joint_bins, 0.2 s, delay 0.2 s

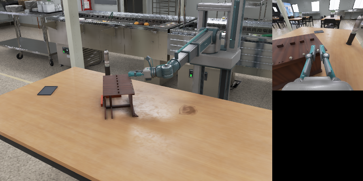R joints 1 83 118 118 -85 -68 -85, 816 -228 170, 34 -93 -12, -94 -34 0, 13. Torso joints 555. Base. Camera 2147 689 763, -76 -51 -40, -54 84 -3

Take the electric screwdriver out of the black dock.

129 137 128 128 144 115 137 140 128 128 128 128
